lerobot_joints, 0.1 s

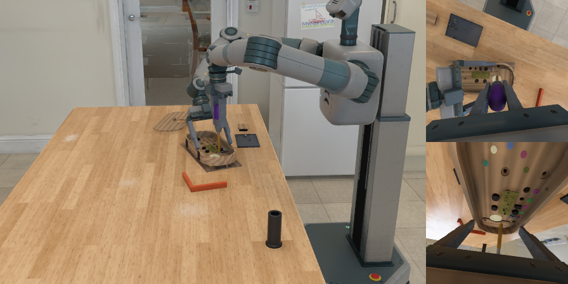R joints 101 19 -121 89 -27 40 100, 581 77 828, -24 67 -70, -94 -34 0, 128. L joints 114 27 -110 106 -70 75 -77, 560 95 921, -2 -2 -100, -50 87 0, 34. Torso joints 587. Base. Camera 646 1947 1562, -3 -93 -36, -100 4 -1
{"right_j1.pos": 100.6, "right_j2.pos": 19.4, "right_j3.pos": -121.3, "right_j4.pos": 89.4, "right_j5.pos": -26.9, "right_j6.pos": 40.1, "right_j7.pos": 100.4, "right_grip.pos": 100, "left_j1.pos": 113.9, "left_j2.pos": 26.8, "left_j3.pos": -110.2, "left_j4.pos": 106.3, "left_j5.pos": -70.3, "left_j6.pos": 75.5, "left_j7.pos": -77.1, "left_grip.pos": 27, "t1.pos": 586.8, "forward.pos": 0.0, "left.pos": 0.0, "turn_left.pos": 0.0}

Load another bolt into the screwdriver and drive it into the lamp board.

{"right_j1.pos": 100.4, "right_j2.pos": 19.2, "right_j3.pos": -121.5, "right_j4.pos": 89.4, "right_j5.pos": -27.1, "right_j6.pos": 39.9, "right_j7.pos": 100.4, "right_grip.pos": 100, "left_j1.pos": 113.8, "left_j2.pos": 26.6, "left_j3.pos": -110.2, "left_j4.pos": 106.3, "left_j5.pos": -70.3, "left_j6.pos": 75.4, "left_j7.pos": -76.9, "left_grip.pos": 19, "t1.pos": 586.7, "forward.pos": -0.1, "left.pos": 0.0, "turn_left.pos": 0.0}
